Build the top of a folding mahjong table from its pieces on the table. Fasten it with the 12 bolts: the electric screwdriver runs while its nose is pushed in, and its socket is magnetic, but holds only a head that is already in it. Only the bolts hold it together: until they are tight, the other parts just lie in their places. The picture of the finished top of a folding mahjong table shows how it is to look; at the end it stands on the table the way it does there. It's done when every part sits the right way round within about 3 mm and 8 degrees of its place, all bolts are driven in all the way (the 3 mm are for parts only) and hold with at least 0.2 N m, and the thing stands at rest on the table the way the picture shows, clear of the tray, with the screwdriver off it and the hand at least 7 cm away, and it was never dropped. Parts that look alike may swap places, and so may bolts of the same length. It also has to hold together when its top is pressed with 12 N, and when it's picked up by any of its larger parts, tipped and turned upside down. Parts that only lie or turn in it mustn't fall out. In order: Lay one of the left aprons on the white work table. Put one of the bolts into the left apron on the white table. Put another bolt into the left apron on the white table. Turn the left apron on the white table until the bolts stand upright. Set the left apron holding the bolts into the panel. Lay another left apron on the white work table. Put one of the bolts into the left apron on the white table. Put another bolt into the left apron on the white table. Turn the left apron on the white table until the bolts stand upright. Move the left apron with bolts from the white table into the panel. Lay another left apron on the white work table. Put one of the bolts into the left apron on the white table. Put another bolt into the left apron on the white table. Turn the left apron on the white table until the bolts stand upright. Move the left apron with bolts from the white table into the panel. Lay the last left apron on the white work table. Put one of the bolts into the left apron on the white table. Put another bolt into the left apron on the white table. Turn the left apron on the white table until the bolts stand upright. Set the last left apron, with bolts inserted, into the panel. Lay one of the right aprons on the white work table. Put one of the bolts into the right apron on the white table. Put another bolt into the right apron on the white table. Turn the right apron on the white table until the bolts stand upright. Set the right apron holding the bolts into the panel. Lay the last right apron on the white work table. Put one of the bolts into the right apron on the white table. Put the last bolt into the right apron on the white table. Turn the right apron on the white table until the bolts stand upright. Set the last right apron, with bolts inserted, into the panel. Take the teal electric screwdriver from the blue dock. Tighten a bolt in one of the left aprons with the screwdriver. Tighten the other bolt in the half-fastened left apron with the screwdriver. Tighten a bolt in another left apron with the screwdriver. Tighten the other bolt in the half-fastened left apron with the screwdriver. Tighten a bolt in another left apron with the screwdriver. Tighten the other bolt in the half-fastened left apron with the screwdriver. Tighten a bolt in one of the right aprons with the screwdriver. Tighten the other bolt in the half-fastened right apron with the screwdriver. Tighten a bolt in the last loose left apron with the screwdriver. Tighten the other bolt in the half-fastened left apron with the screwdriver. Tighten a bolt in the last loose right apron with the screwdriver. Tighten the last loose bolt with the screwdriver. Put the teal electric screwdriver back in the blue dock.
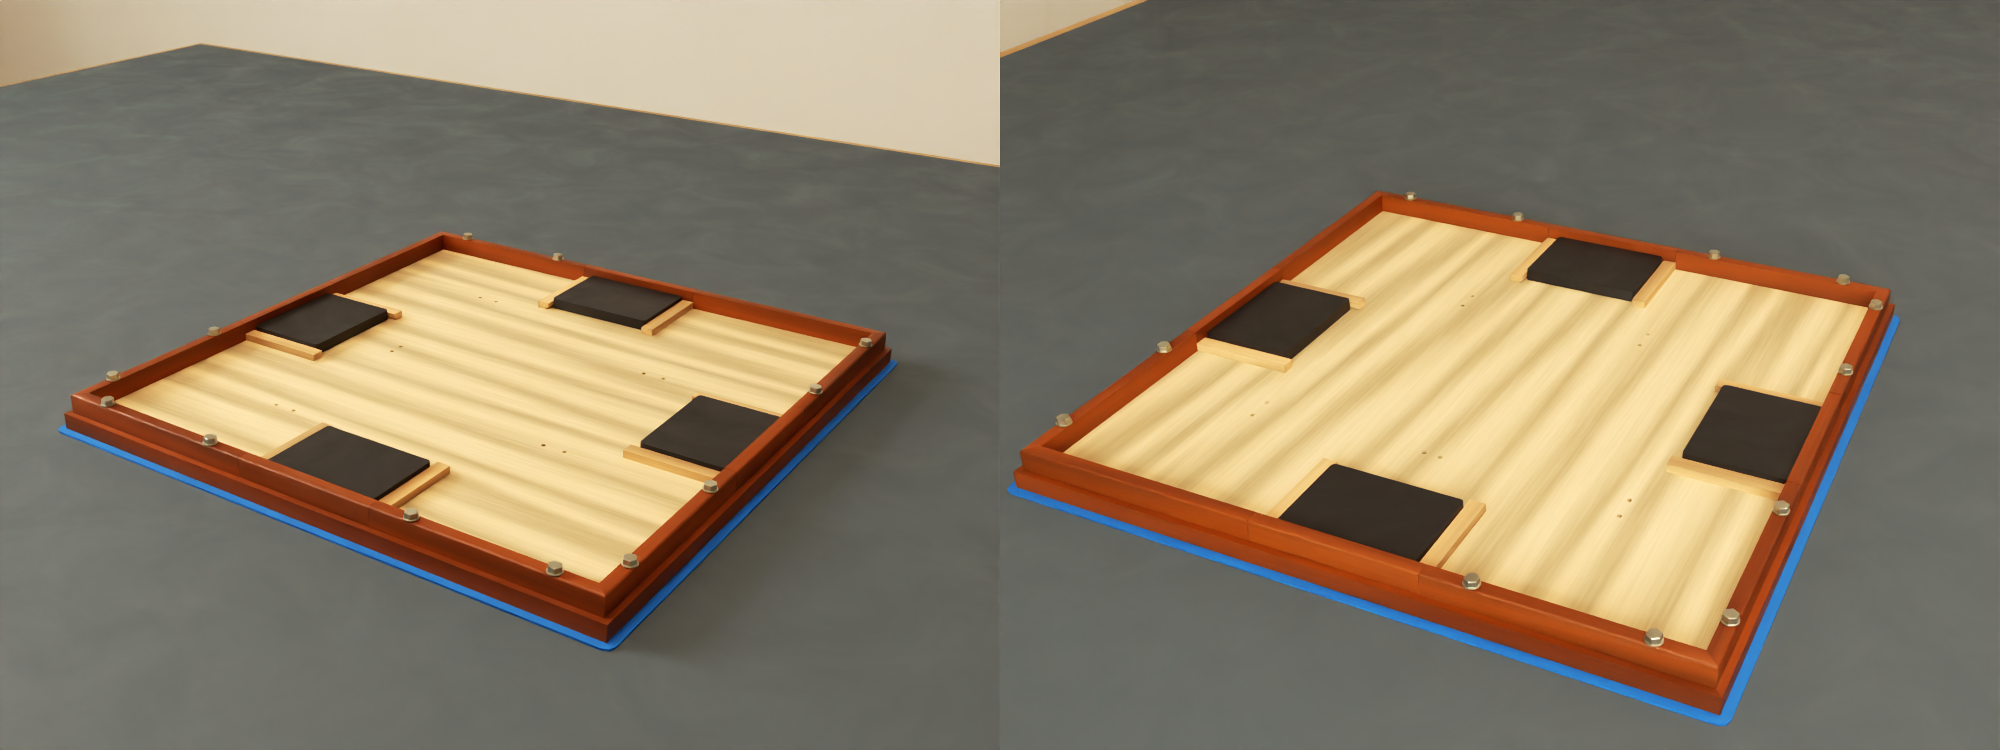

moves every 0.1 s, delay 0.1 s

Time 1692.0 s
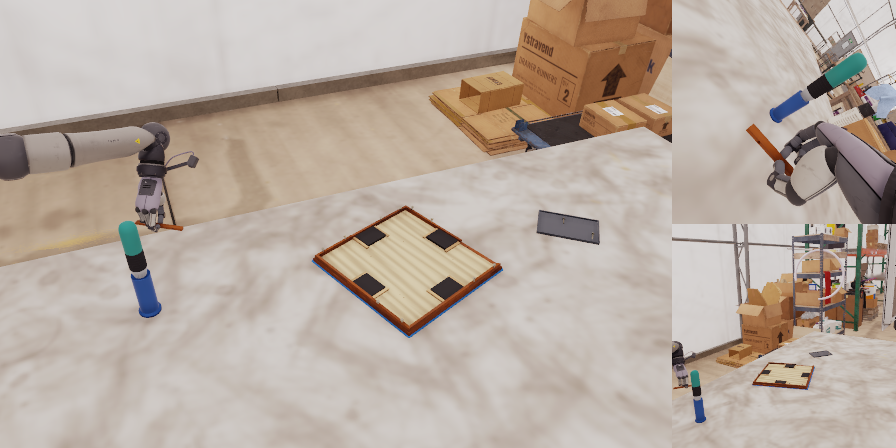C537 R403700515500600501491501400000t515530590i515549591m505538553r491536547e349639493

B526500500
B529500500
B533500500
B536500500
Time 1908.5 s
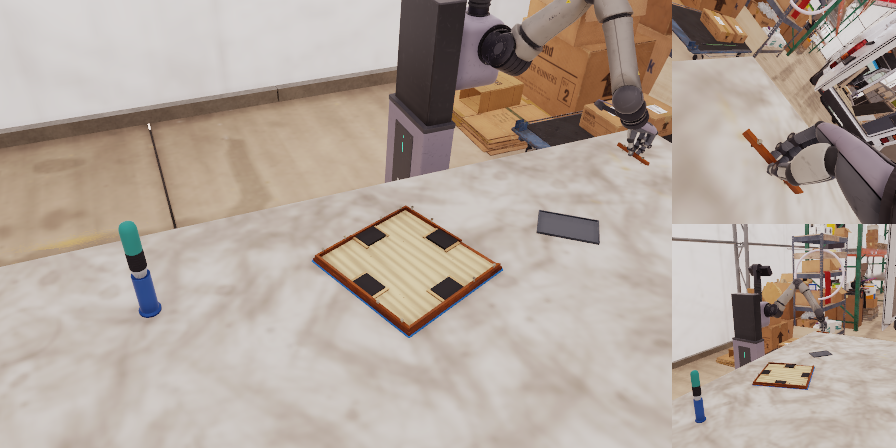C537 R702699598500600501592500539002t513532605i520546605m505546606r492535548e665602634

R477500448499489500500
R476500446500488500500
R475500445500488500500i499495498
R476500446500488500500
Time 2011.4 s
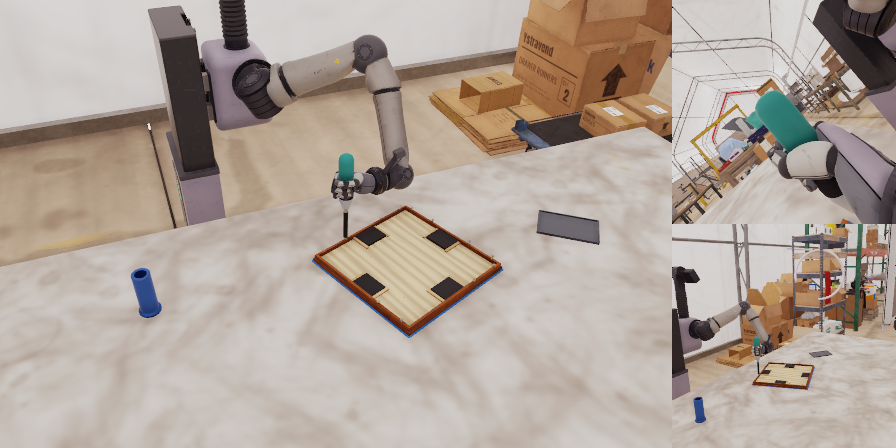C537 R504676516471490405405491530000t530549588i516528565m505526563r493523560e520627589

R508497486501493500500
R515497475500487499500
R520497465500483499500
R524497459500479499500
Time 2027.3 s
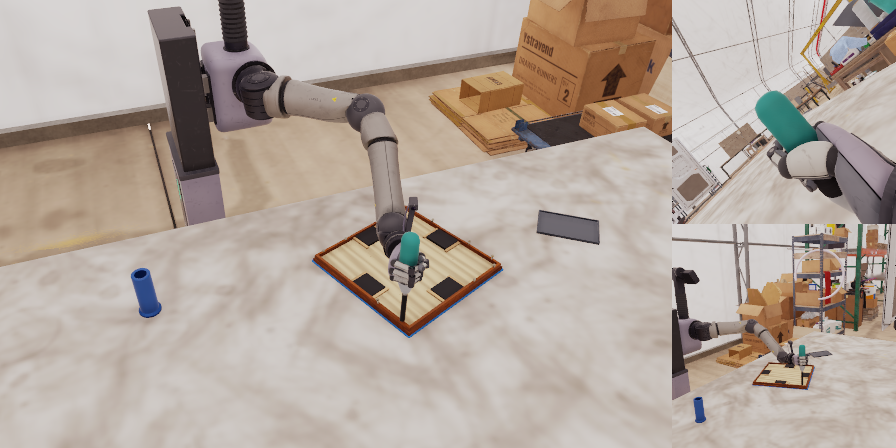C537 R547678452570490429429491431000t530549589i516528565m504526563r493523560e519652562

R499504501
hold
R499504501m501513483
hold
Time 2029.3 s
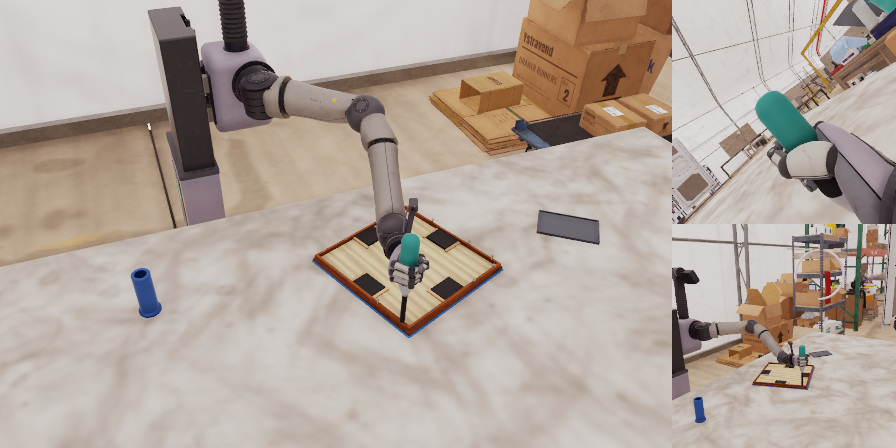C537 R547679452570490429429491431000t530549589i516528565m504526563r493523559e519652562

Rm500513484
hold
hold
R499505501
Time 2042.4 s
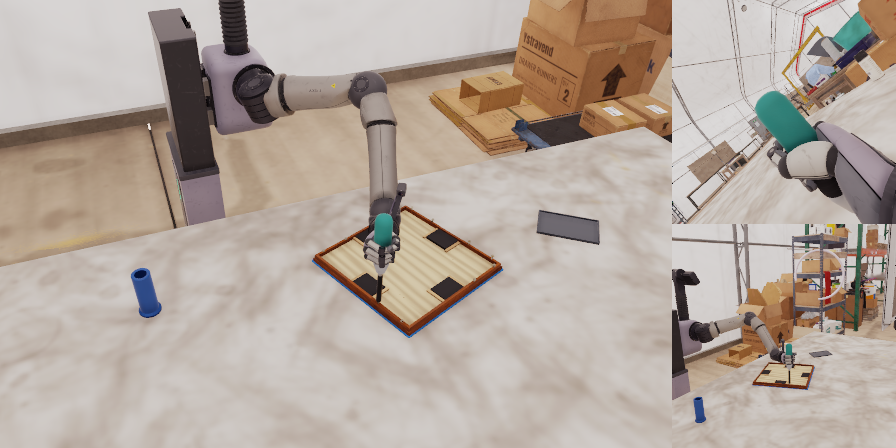C537 R533677464554490416416491447000t530549588i516528565m505526563r493523560e520641569

hold
R499504501
Ri501508477
hold
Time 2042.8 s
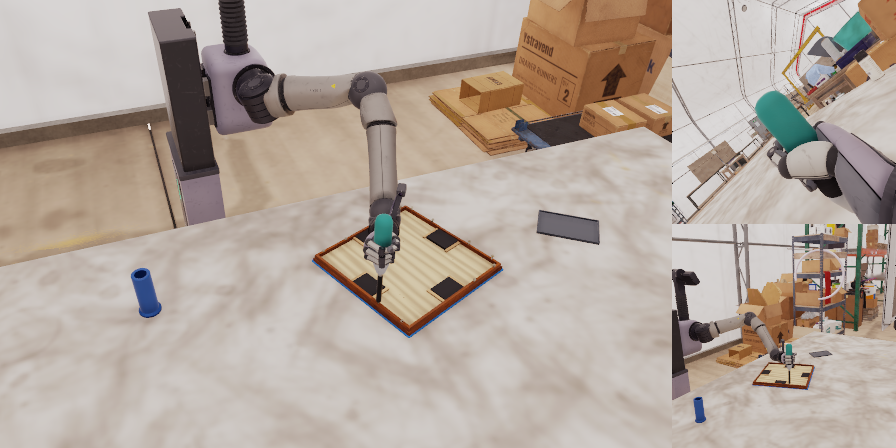C537 R533678464554490416416491447000t530549588i516528565m505526563r493523560e520641569

R499504500
hold
R499504500
hold
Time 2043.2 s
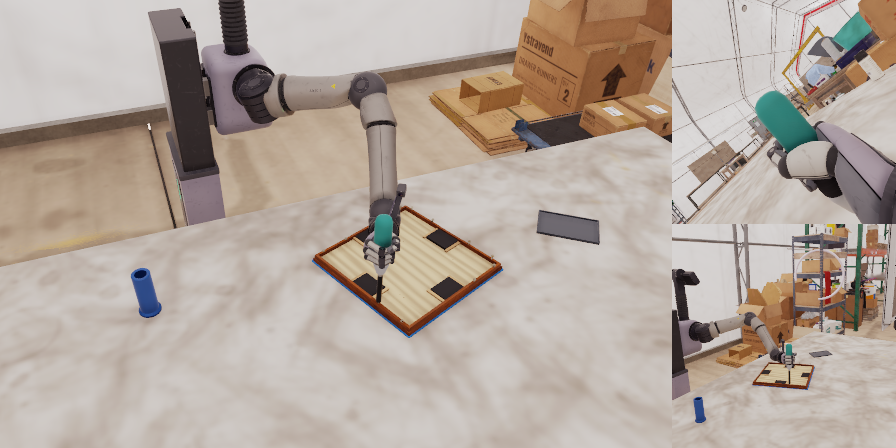C537 R533678463554490416416491447000t530549588i516528565m505526563r493523560e520641569

R499504501m499513483
R499505501
hold
hold
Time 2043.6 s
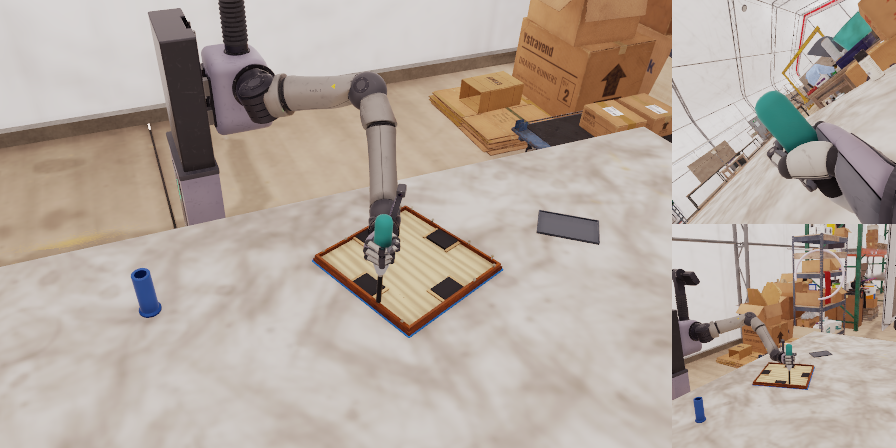C537 R533678464554490416416490447000t530549588i516528565m504526563r493523560e520641569

hold
hold
hold
hold
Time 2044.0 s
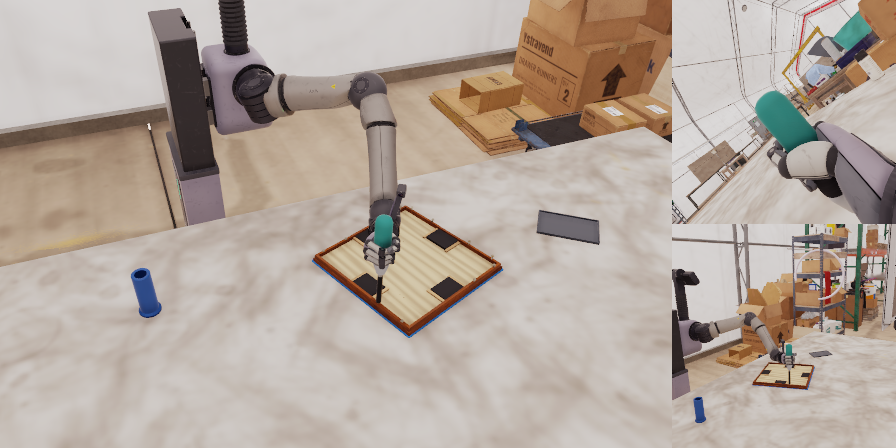C537 R533678464554490416416491447000t530549588i516528565m504526563r493523560e520641569

Rm500513483
hold
hold
R499504501
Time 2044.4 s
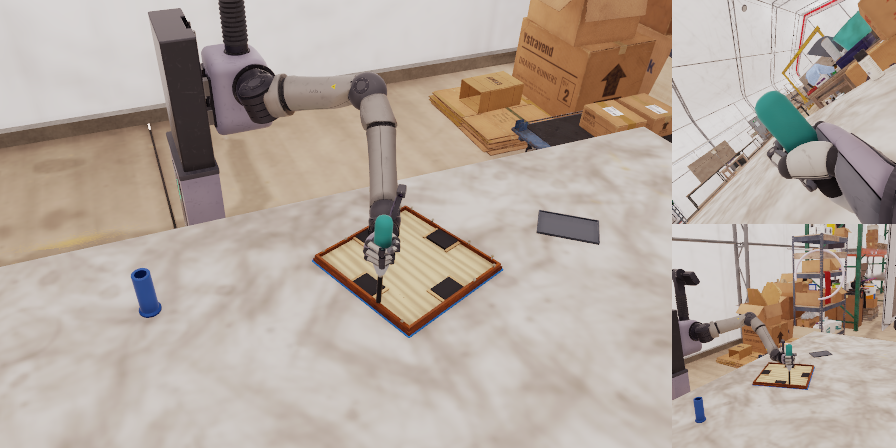C537 R533678464554490416416491447000t530549588i516528565m504526563r493523560e520641569

hold
R499505501i500508477
Rm501513483
hold
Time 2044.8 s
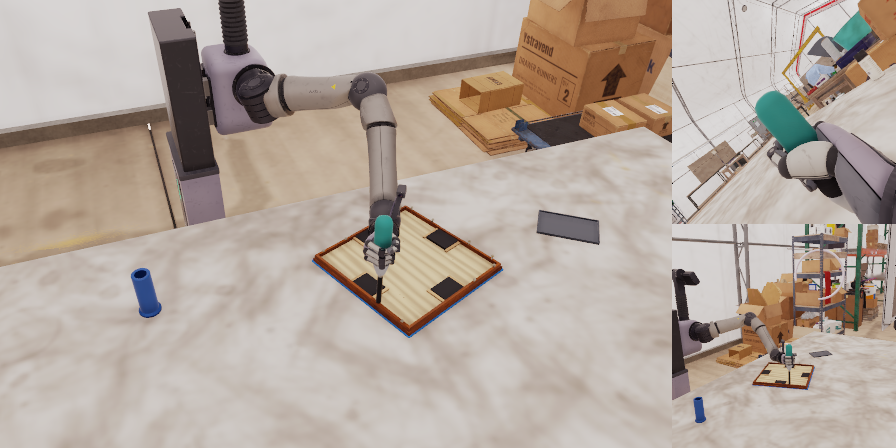C537 R533678464554490416416490447000t530549588i516528565m505526563r493523560e520642569

R499504500
Rr499512481
R499505500
hold
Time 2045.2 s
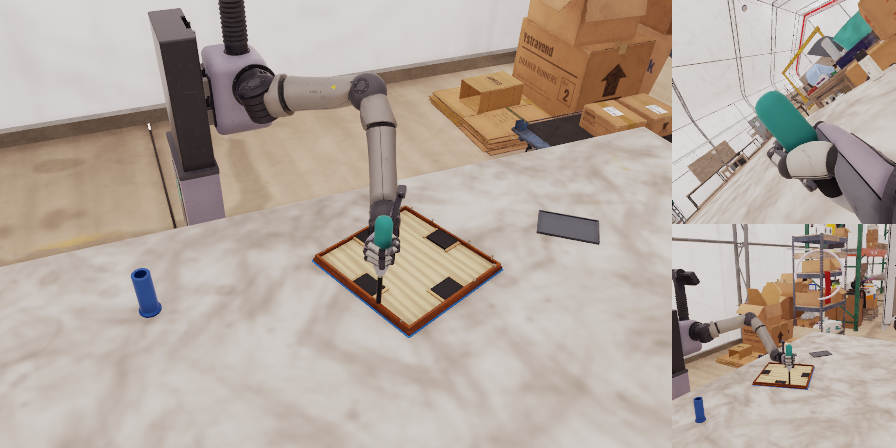C537 R533679463554490416416490447000t530549588i516528565m505526563r493523560e520642569

hold
R499504501m500513484
hold
R499504501
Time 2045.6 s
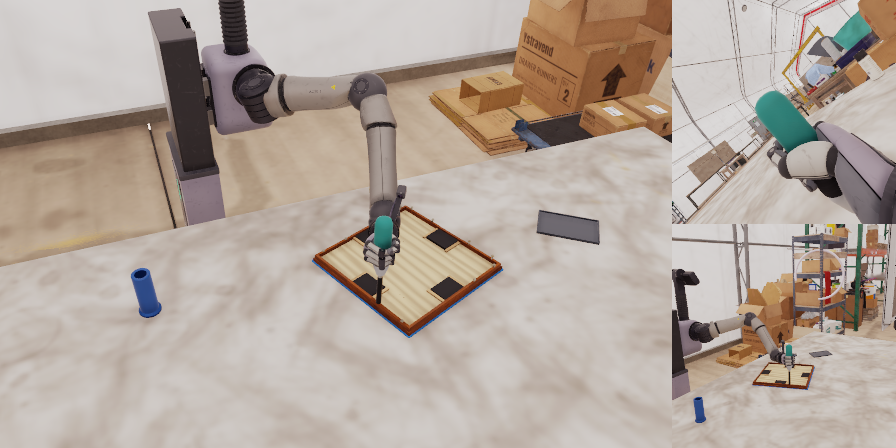C537 R533679463554490416416490447000t530549588i516528565m505526563r493523560e520642569

hold
R499504501m499513484
hold
hold
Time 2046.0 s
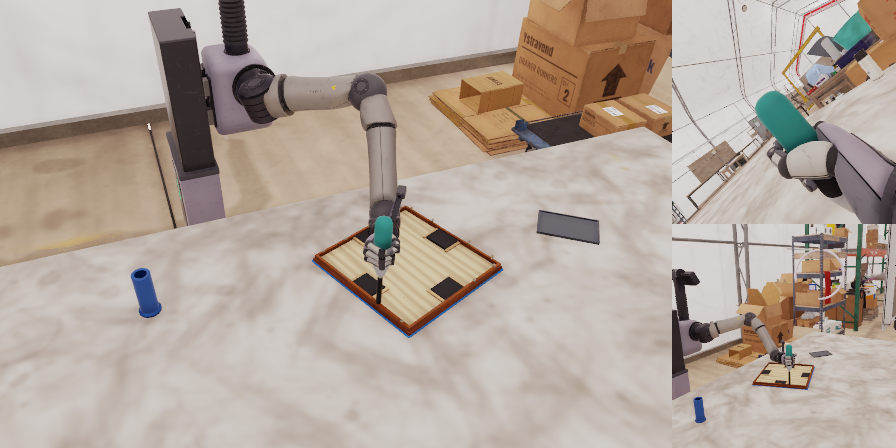C537 R533679464554490416416490447000t530549588i516528565m504526563r493523559e520642569

hold
hold
hold
Rr498512482
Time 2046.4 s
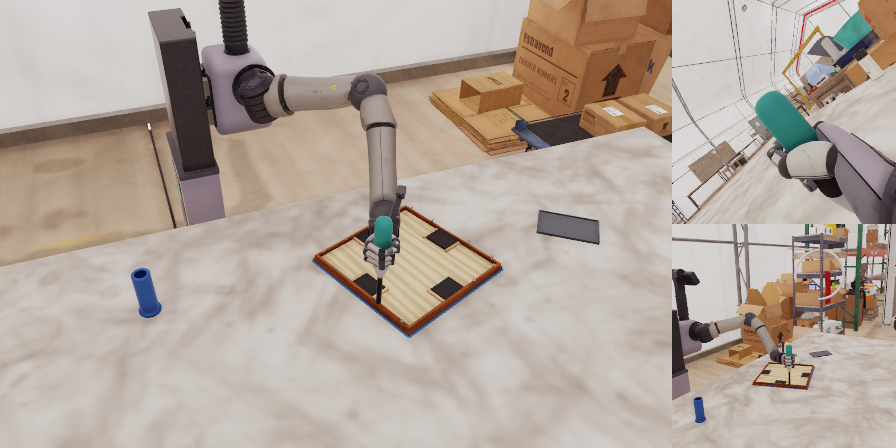C537 R533679464554490416416490447000t530549588i516528565m504526563r493523559e520642569

R499505501
hold
Rm500513483r499512482
Ri501508477
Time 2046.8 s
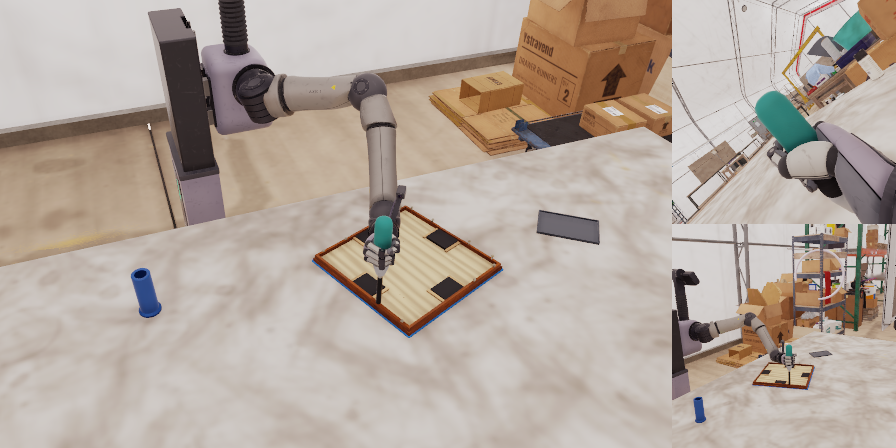C537 R533679464554490416416490447000t530549588i516528565m504526563r492523559e520642569

hold
hold
Rm501513484
hold
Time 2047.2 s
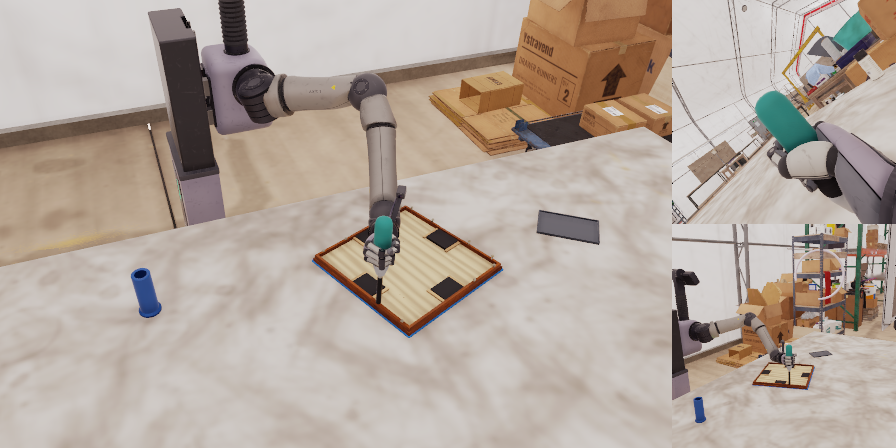C537 R533679464554490416416490447000t530549588i516528565m504526563r493523559e520642569

hold
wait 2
R499503501e495495491
R499500501
R498498501t499511493m500513483
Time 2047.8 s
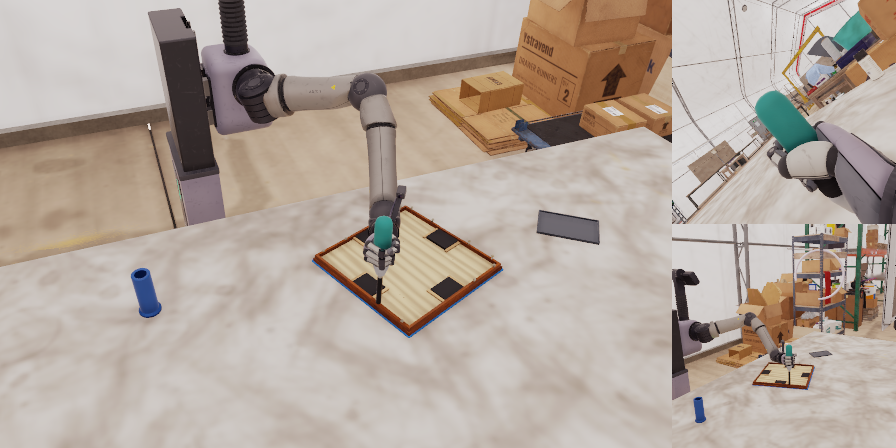C537 R533679464554490416416490447000t530549588i516528565m505526563r493523559e519640567

R498496501
R499496502
R499494502m499513484
R499493502
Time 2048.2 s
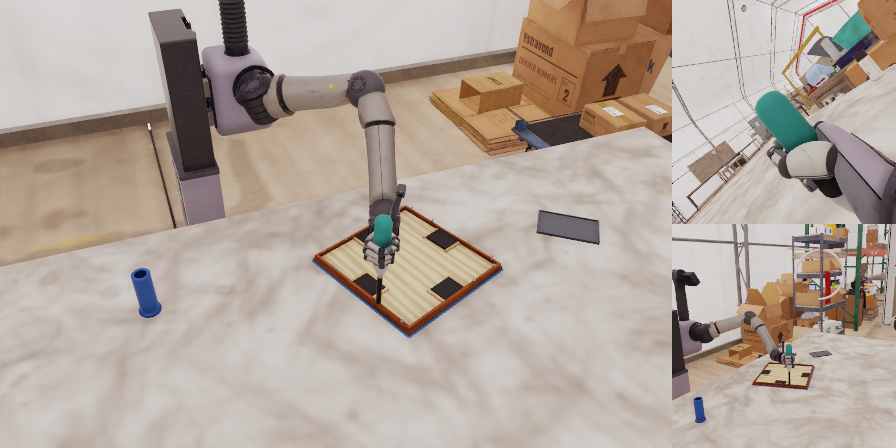C537 R533678463554490416416491447000t531550588i516528565m505526563r493523559e518639567

hold
R499493502t498511494
Ri500508477
hold
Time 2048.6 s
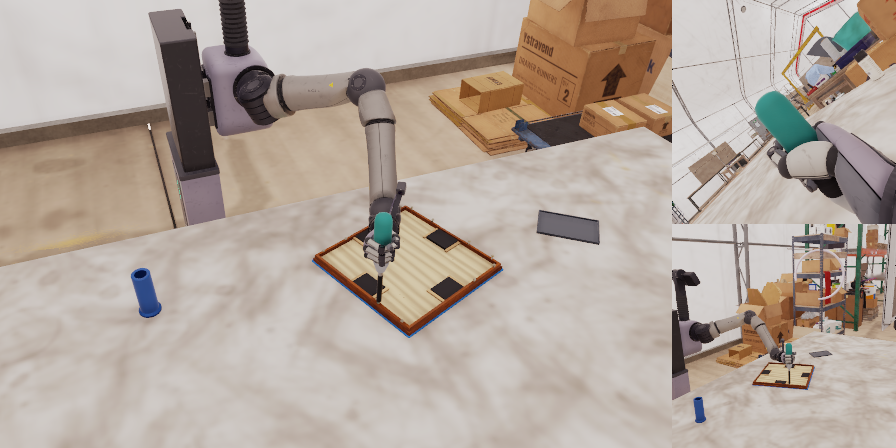C537 R533676464554489416416491447000t530550588i516528565m504526563r493522559e518638568

hold
hold
Rm501513484
hold
Rr500512483
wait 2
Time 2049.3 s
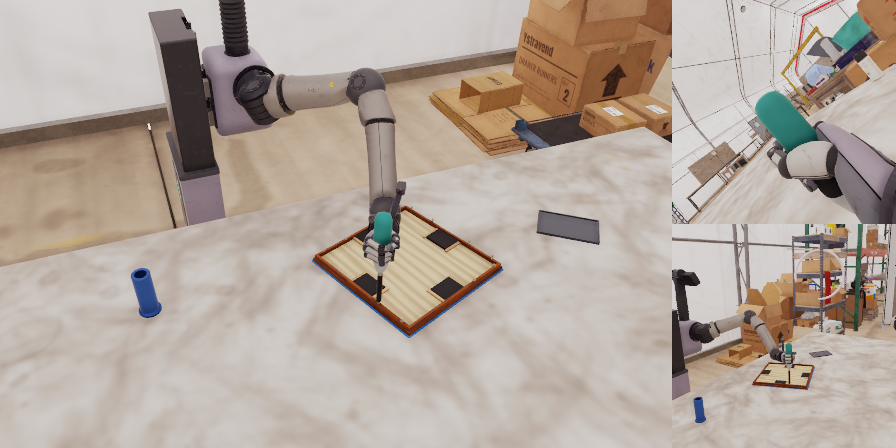C537 R533676464553489416415491447000t530550588i516528565m505526563r493523560e518638568

hold
hold
Rr499512483
hold
hold
hold
hold
Rm500513484
Ri501508477
hold
hold
Rr498512483
hold
hold
hold
hold
hold
hold
Rr499512483
hold
hold
hold
hold
hold
hold
Rm499513484
hold
Rr500512483
Rm500513484
hold
hold
hold
hold
Rr499512483
Rm501513484
hold
Ri500508477
hold
hold
hold
hold
Rm500513484
Rr498512483
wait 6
Rr499512483
Ri501508477
hold
hold
hold
hold
hold
Rt498511494
Rr500512483
hold
hold
hold
hold
Rr499512483
hold
hold
hold
Rm499513484
hold
hold
Rm500513484
Rr498512483
hold
hold
hold
hold
Rm501513484r499512483
R503498503
R508498505501498500500
R519497510501495500500
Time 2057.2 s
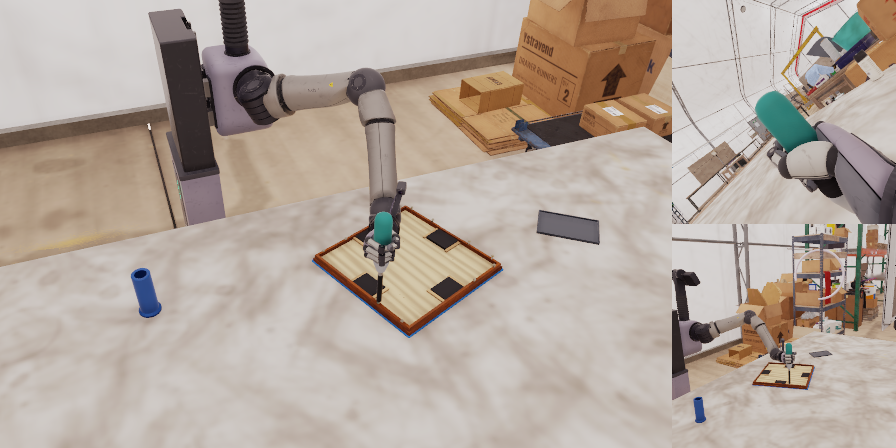C537 R533676464553489416415491447000t530549589i516528565m505526563r493523560e518638568

R529496515501492501500
R538496519500490501500
R542496522500489500500i500508477
R543496522500489500500
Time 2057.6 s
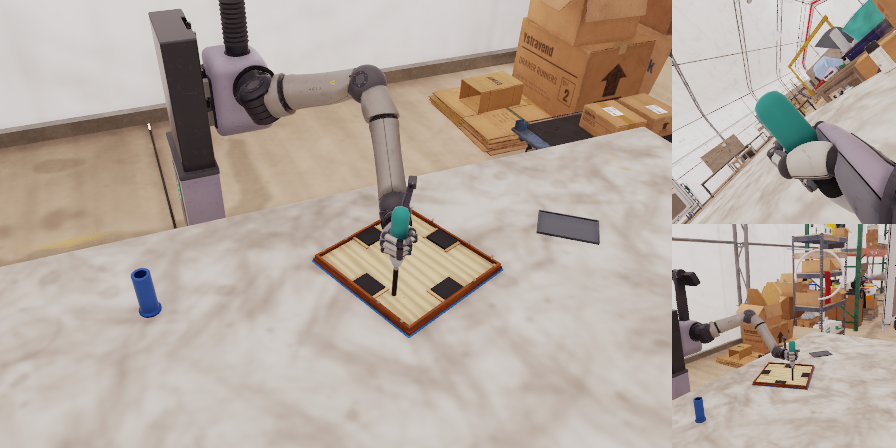C537 R546676470562489423422491438000t530549589i516528565m505526563r493523560e519637572

R543496522501488500500r500512483
R543495522501488500500e505503513
R544496522501488501500m500513484
R545496522500488500500
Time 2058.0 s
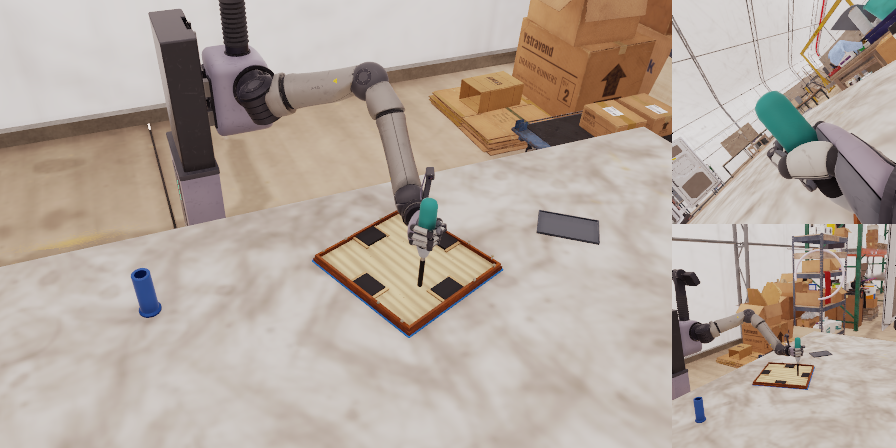C537 R562675478572489432431492428000t530549589i516528565m505526563r493523560e521638577

R544497522500488501500
R544497522500488500500r499512483
R543495521501489500500
R544495522501489500500
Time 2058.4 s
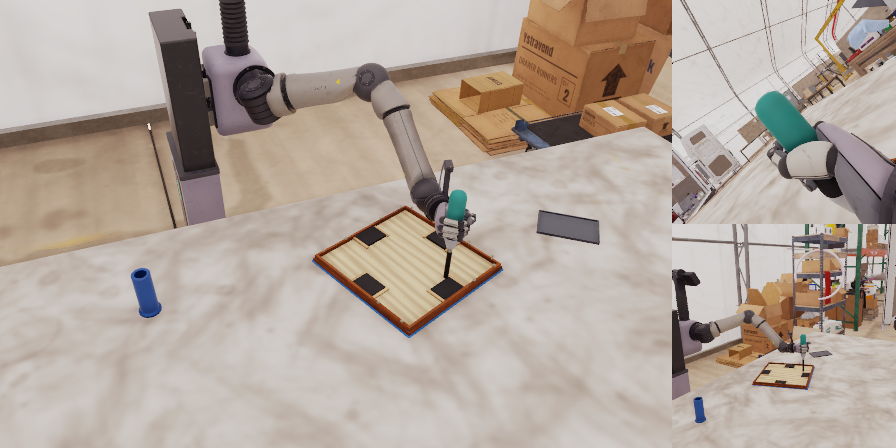C537 R578675486581489443442492419000t530549589i516528565m505526563r493523560e522640579

R544495522500488501500
R543496522500488501500
R542496521500488501500i501508477
R537496519501490500500
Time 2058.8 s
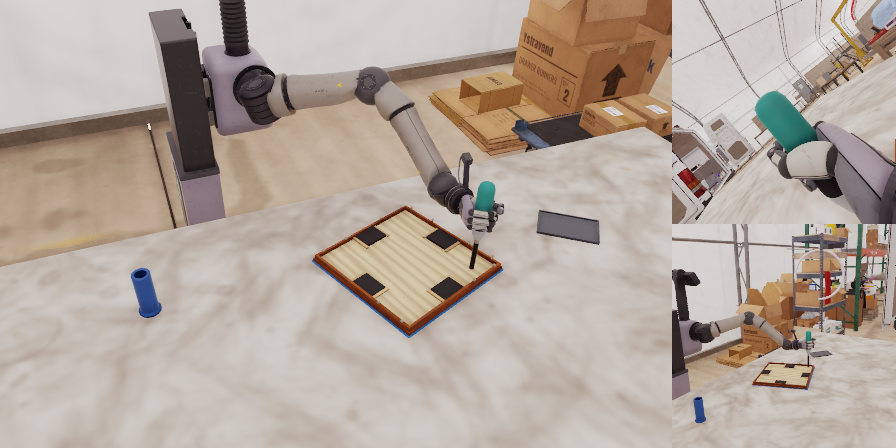C537 R592674492587490453452491413000t530549589i516528565m505526563r493523560e522642579

R532496516500491500500e503513500
R523497512500493500500
R515497508r498512483
R508498505
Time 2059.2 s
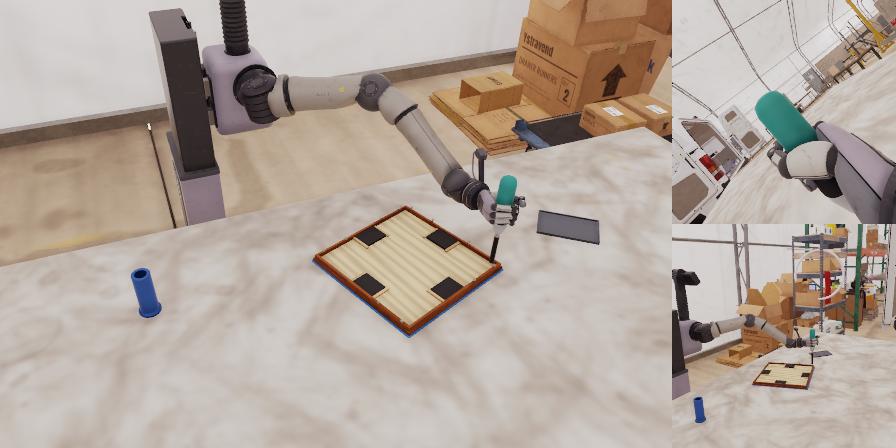C537 R603673498592489462461492408000t530549589i516528565m505526563r493523560e523646579

R502498502500499501500t499511493
hold
hold
R499497501
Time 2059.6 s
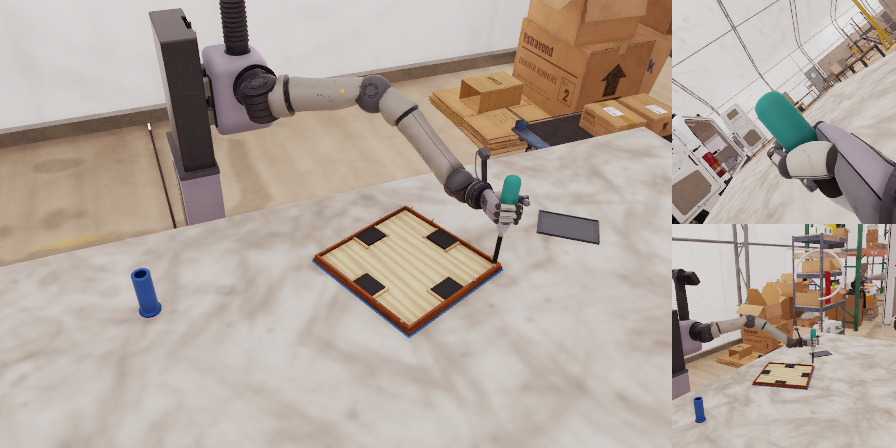C537 R604674499592490463462491408000t530550588i516528565m505526563r493523560e523647579

hold
Rr499512483
R498498501
Rm499513484
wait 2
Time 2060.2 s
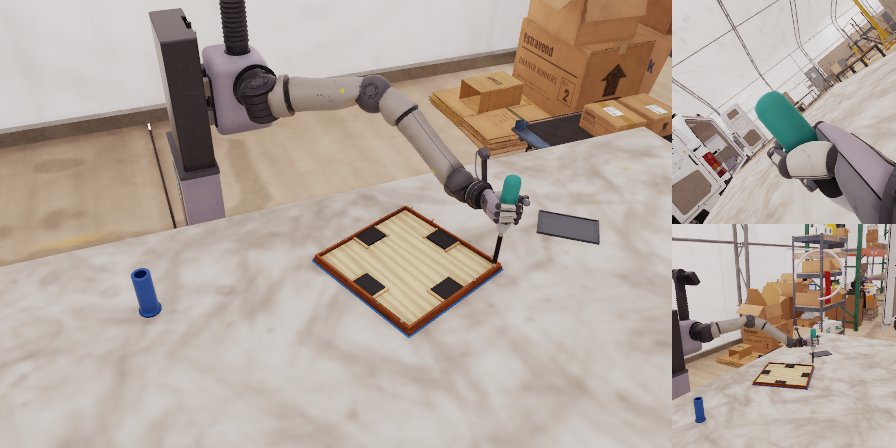C537 R605673499592490463462491408000t530550588i516528565m504526563r493523560e523647579

hold
Rm500513484
Rt498511494
hold
hold
Rm501513484
hold
Rr500512483
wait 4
Rr499512483
R499499501i500508477
R499500500
R500502500m500513484
R500503500
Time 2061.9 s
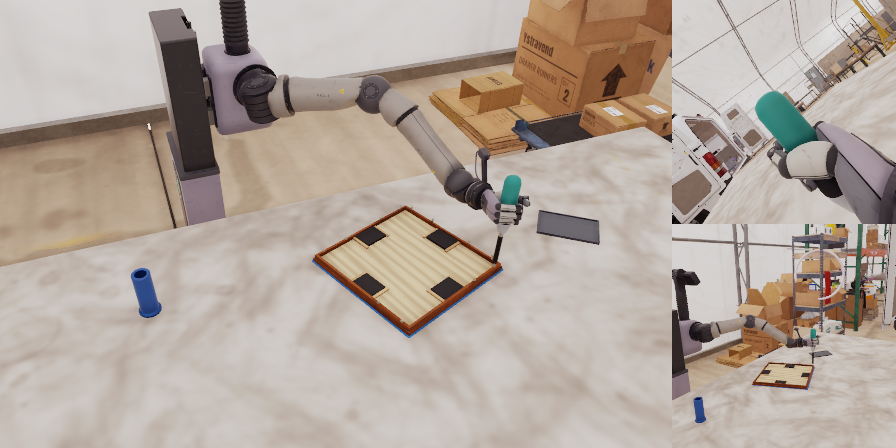C537 R605674499592490463462491408000t530549588i516528565m505526563r493523560e523648579

R500502501
R499501501r498512483
hold
R498500501
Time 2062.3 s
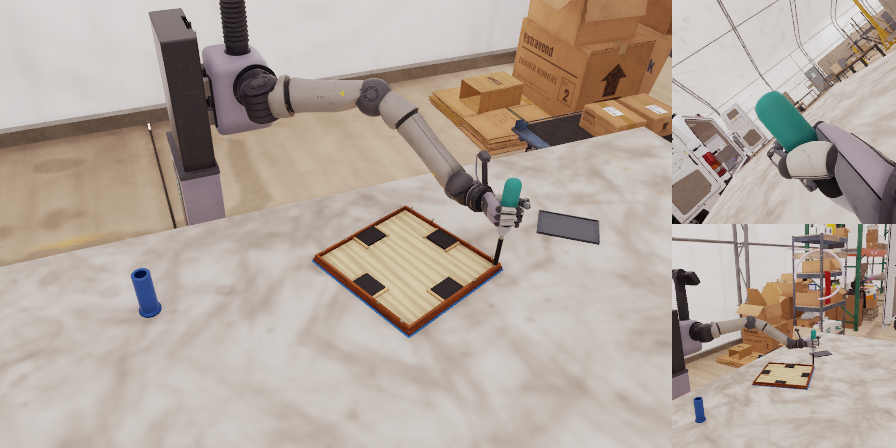C537 R605676499592489463462491408000t530549588i516528565m505526563r493523560e523649578

hold
hold
hold
hold
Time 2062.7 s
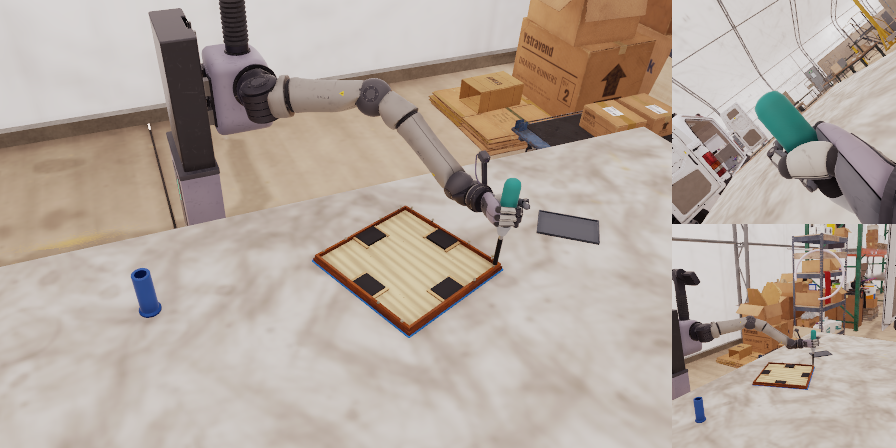C537 R605676499592490463462491408000t530549588i516528565m505526563r493523560e523649578

Rr499512483
Rm499513484
Ri501508477
hold
R498498500
hold
R497498500m500513484
R497498500
R497498500
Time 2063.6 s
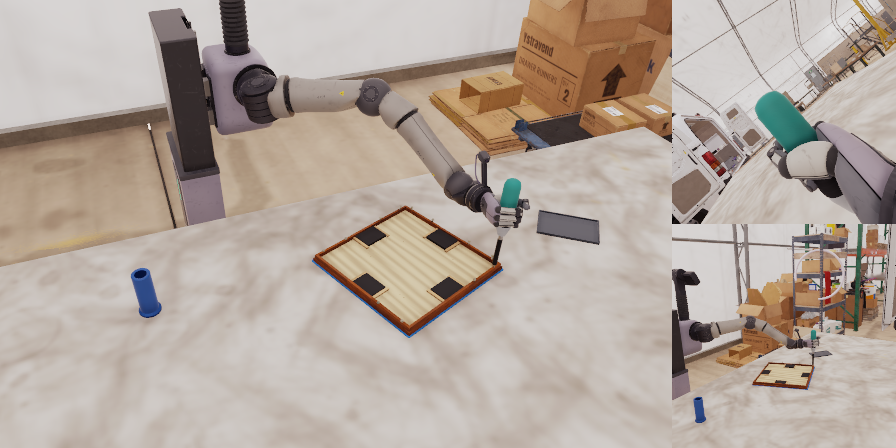C537 R605676498592490463462492408000t530549588i516528565m504526563r493523560e523648578

R497499499
Rm501513484
hold
hold
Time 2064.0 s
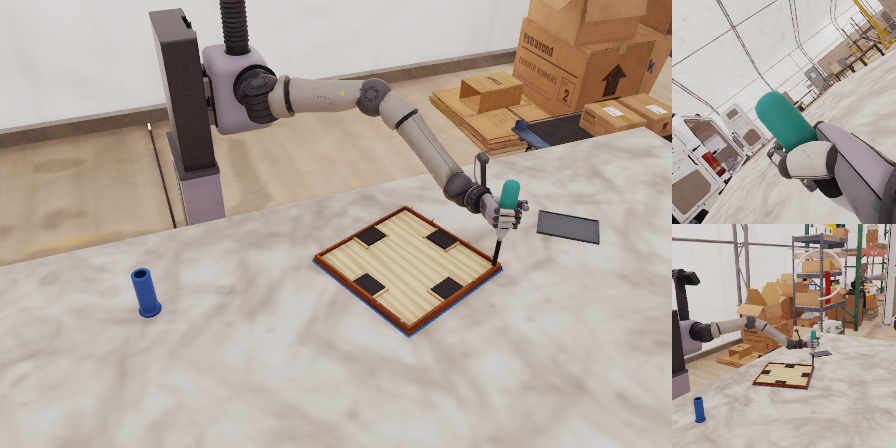C537 R604676498592489463462492408000t530549588i516528565m505526563r493523560e523649578

R499498501
R499499501r500512483
R500500502
R500501501
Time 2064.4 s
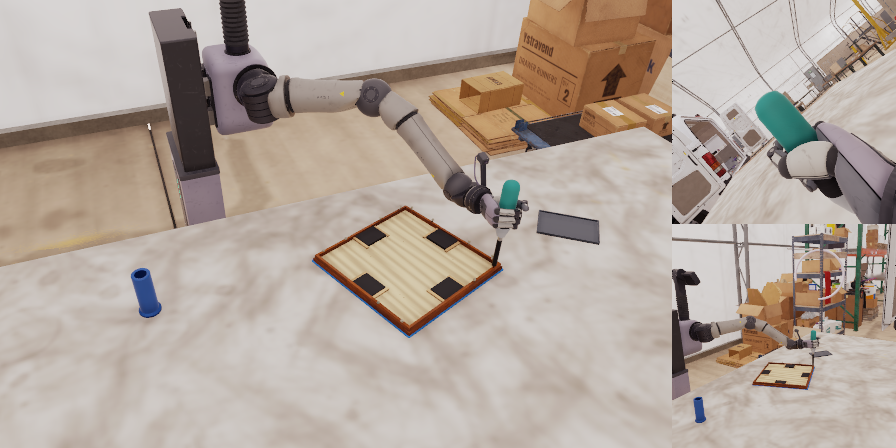C537 R604676498592489463462492408000t530549588i516528565m505526563r493523560e523649578

hold
Rr499512483
hold
R499500501
R499498501
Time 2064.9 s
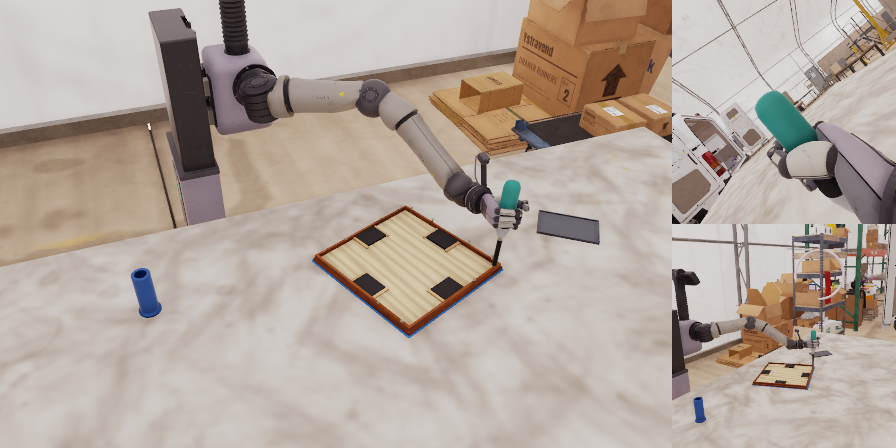C537 R605676498592490463462492408000t530549588i516528565m505526563r493523560e523649578

R499497501m499513484
R499497501r498512483
hold
hold
hold
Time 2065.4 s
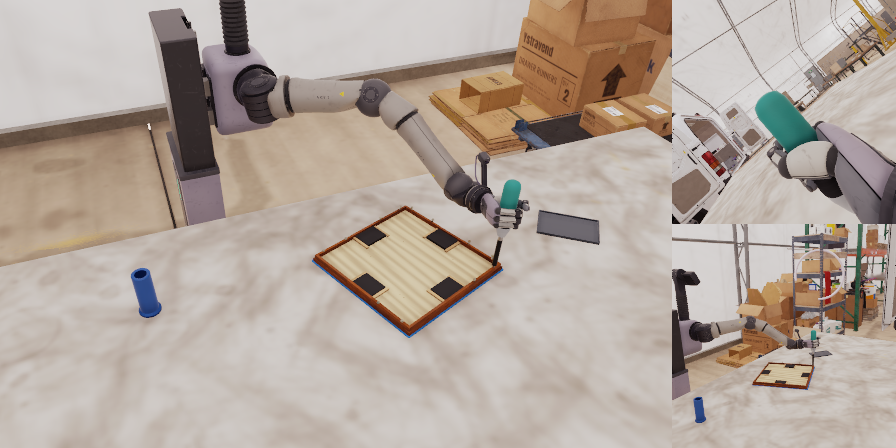C537 R605676498592490463462492408000t530549588i516528565m504526563r493523560e523649578

hold
Ri500508477
hold
Rm501513484
hold
Rr499512483
hold
R499498501
R499501501
R499503501
R499504501t499511494
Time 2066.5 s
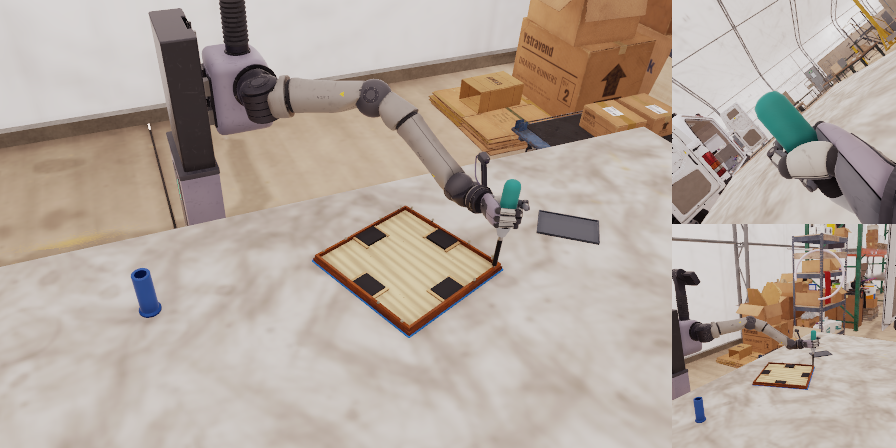C537 R605676499592490463462491408000t530549588i516528565m505526563r493523560e523649578

R499505500
R499504500
R499504500
R499504500m500513484
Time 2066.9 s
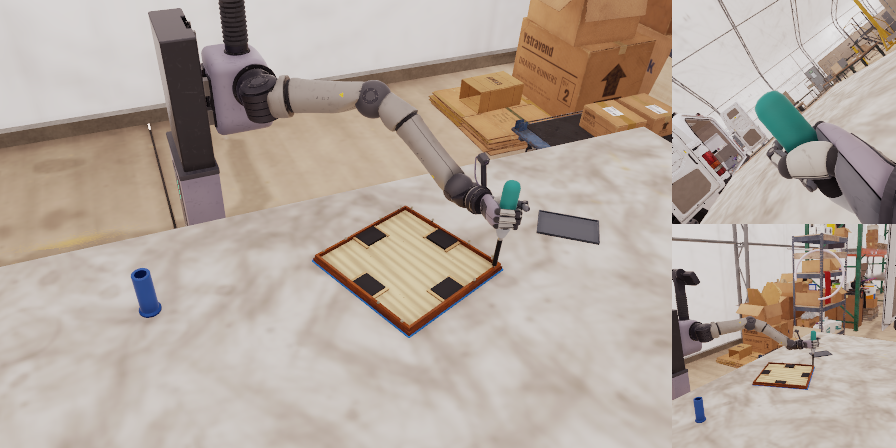C537 R605677499592490463462491408000t530549589i516528565m505526563r493523560e523650578

R499505500i501508477
hold
hold
R499504500r499512483
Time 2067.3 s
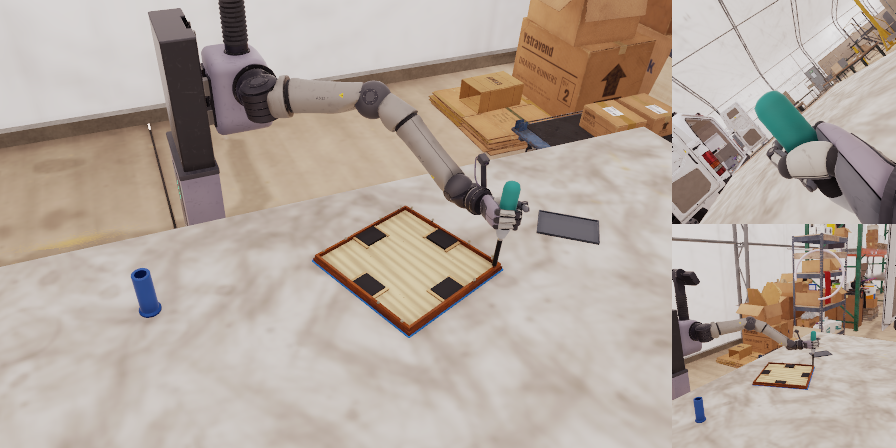C537 R605677499592490463462491408000t531549589i516528565m505526563r493523560e523650578

R499505500t498512493m499513484
hold
hold
R499505499
